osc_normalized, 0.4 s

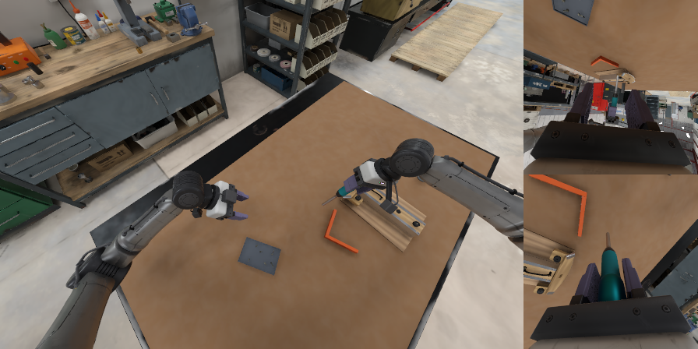R 472 -293 263, 2 34 -94, -1 94 34, 36. L 412 63 240, -1 -70 -72, 100 0 -1, 52. Base. Head 0 60. Camera 227 0 763, 50 0 -87, 0 -100 0

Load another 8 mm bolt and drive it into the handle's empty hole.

[-0.107, 0.477, -0.076, 0.201, 0.007, 0.013, 1.00, 0.031, -0.048, -0.013, -0.057, 0.026, 0.019, -0.10, 0.000, 0.000, 0.000, 0.000, 0.000]
